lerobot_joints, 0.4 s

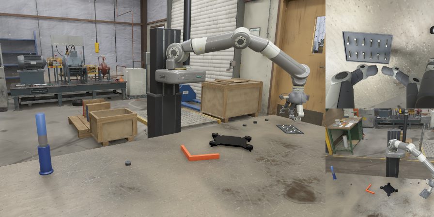R joints -32 73 26 57 -49 66 -103, 577 495 49, 1 -1 -100, -81 59 -2, 8, tips 0 -17 158, 30 125 157, 0 14 160, -30 125 157. Torso joints 809. Base. Camera 1342 -880 426, -84 50 -22, 51 86 0
{"j1.pos": -31.9, "j2.pos": 72.6, "j3.pos": 25.8, "j4.pos": 57.0, "j5.pos": -49.2, "j6.pos": 66.0, "j7.pos": -103.1, "grip.pos": 5, "thumb_x.pos": 0.0, "thumb_y.pos": -16.7, "thumb_z.pos": 157.9, "index_x.pos": 30.3, "index_y.pos": 124.9, "index_z.pos": 156.8, "middle_x.pos": 0.0, "middle_y.pos": 14.3, "middle_z.pos": 159.8, "ring_x.pos": -30.3, "ring_y.pos": 124.5, "ring_z.pos": 156.9, "t1.pos": 809.4, "forward.pos": 0.0, "left.pos": 0.0, "turn_left.pos": 0.0}

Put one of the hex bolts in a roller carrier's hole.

{"j1.pos": -30.3, "j2.pos": 72.1, "j3.pos": 25.6, "j4.pos": 62.3, "j5.pos": -49.1, "j6.pos": 60.9, "j7.pos": -100.5, "grip.pos": 5, "thumb_x.pos": 0.0, "thumb_y.pos": -16.6, "thumb_z.pos": 158.3, "index_x.pos": 30.3, "index_y.pos": 124.8, "index_z.pos": 156.7, "middle_x.pos": 0.0, "middle_y.pos": 15.0, "middle_z.pos": 160.4, "ring_x.pos": -30.3, "ring_y.pos": 125.1, "ring_z.pos": 156.8, "t1.pos": 809.4, "forward.pos": 0.0, "left.pos": 0.0, "turn_left.pos": 0.0}
